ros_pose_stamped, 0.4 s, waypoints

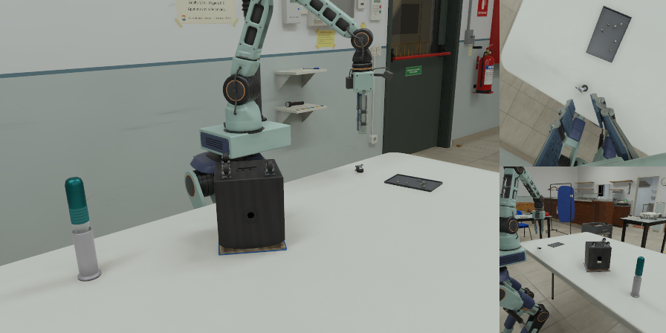R 357 255 925, -1 4 -100, 74 -68 -4, 37. Base. Camera 1296 -863 1216, -79 55 -28, 58 81 -5
pose: {position: {x: 0.3573, y: 0.2555, z: 0.9250}, orientation: {x: -0.915, y: -0.402, z: -0.004, w: 0.023}}
gripper: {position: 0.0371}
base: {forward: 0.0000, left: 0.0000, turn_left: 0.000}

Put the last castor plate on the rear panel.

pose: {position: {x: 0.3629, y: 0.2509, z: 0.9229}, orientation: {x: -0.842, y: -0.536, z: -0.009, w: 0.060}}
base: {forward: -0.0001, left: 0.0002, turn_left: 0.000}
